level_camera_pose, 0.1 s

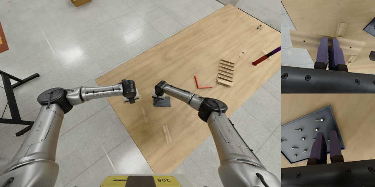R 138 817 266, -6 97 -23, -97 0 24, 10. L -60 648 212, 0 100 -1, 96 0 26, 7. Base. Head 0 69. Camera 1611, 0 93 37, 100 0 0
R535704316494597477403500524010 L485662303500600499596500526007 B500500500 E500500

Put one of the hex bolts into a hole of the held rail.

R534707315494597478403499523010 L485662303500600500596500527000
